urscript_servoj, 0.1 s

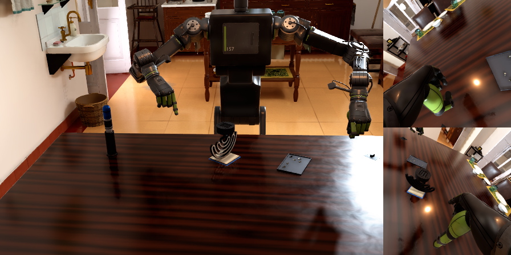R joints 32 50 -14 102 77 -85 -20, 475 -288 217, -5 5 -100, 70 71 0, 71, tips 15 -13 123, 15 103 124, 6 44 74, -10 41 66, -21 39 59. L joints 35 67 -42 88 68 -48 14, 524 419 124, 0 -8 -100, -100 5 0, 8, tips 18 -31 106, 18 -64 107, 7 -44 74, -10 -40 66, -22 -39 59. Torso joints 452. Base. Camera 2046 0 828, -91 -11 -40, -11 99 -4
servoj([0.5586, 0.8759, -0.2422, 1.7818, 1.3401, -1.4785, -0.3518]) # right
rq_move(66) # right
set_thumb([0.015, -0.013, 0.123]) # right
set_index([0.015, 0.103, 0.124]) # right
set_middle([0.006, 0.044, 0.074]) # right
set_ring([-0.010, 0.041, 0.066]) # right
set_little([-0.021, 0.039, 0.059]) # right
servoj([0.6183, 1.1693, -0.7317, 1.5439, 1.1830, -0.8410, 0.2458]) # left
rq_move(233) # left
set_thumb([0.018, -0.031, 0.106]) # left
set_index([0.018, -0.064, 0.107]) # left
set_middle([0.007, -0.044, 0.074]) # left
set_ring([-0.010, -0.040, 0.066]) # left
set_little([-0.022, -0.039, 0.059]) # left
set_torso([0.452])
set_base([0.000, 0.000, 0.0000])

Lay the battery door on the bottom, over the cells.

rq_move(65) # right
set_thumb([0.015, -0.012, 0.123]) # right
set_index([0.015, 0.106, 0.124]) # right
set_ring([-0.010, 0.040, 0.065]) # right
servoj([0.5117, 1.2339, -0.7181, 1.5646, 1.0318, -0.7765, 0.5212]) # left
rq_move(232) # left
set_thumb([0.017, -0.030, 0.107]) # left
set_ring([-0.010, -0.041, 0.066]) # left
set_little([-0.021, -0.039, 0.060]) # left
